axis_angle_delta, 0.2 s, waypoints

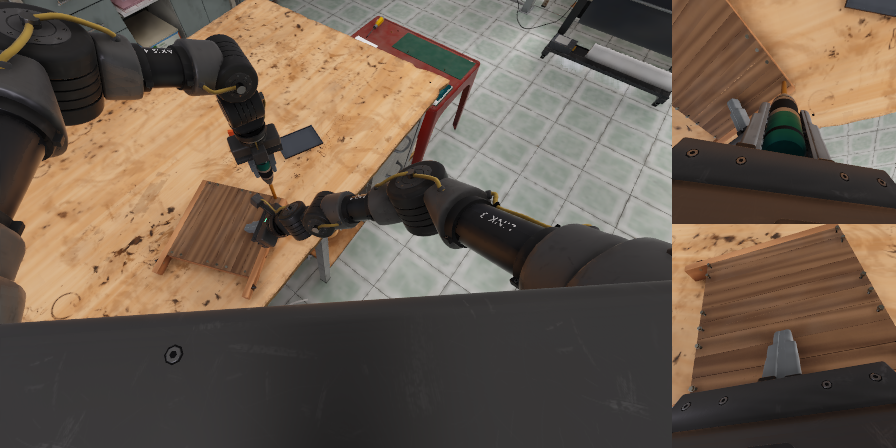R 475 219 47, 25 74 -63, 95 -32 0, 0. L 576 151 182, 0 0 -100, 34 -94 0, 35. Base. Camera 109 -5 794, 44 -3 -90, -6 -100 0

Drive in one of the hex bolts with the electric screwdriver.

right position: 0.0 -0.2 -0.8; rotation: -0.91 0.41 0.01 1.1
left position: 0.1 0.0 -0.6; rotation: -0.39 0.92 0.05 0.3; gripper: 2.0
base: 0.0 0.0 0.0
